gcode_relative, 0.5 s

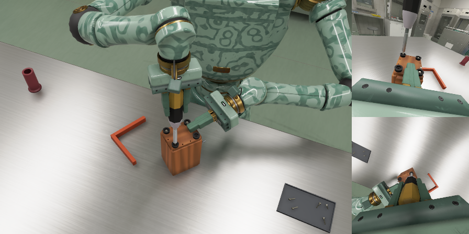R 536 -107 305, 13 5 -99, 38 -92 1, 33. L 473 -70 157, 57 -79 -21, -81 -58 -2, 0. Base. Camera 1066 -32 933, -62 -9 -78, -14 99 0

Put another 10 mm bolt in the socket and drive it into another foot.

T1 G91 G1 X-0.3 Y0.1 Z-5.3 A0.0 B0.0 C0.0 S0.0
